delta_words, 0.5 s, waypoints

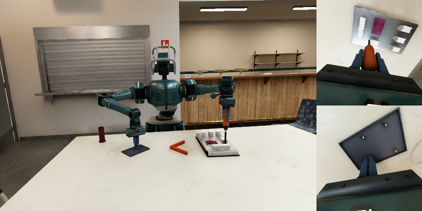R -154 452 1093, 0 100 0, -87 0 -49, 2. L 382 273 1036, -1 100 0, -1 0 100, 34. Base. Camera 467, -1 18 98, 100 4 0

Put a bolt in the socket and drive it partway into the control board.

R right 16 up 44 ccw 3 tipright 4 close 2 L up 2 tipaway 0 close 34 B500500500
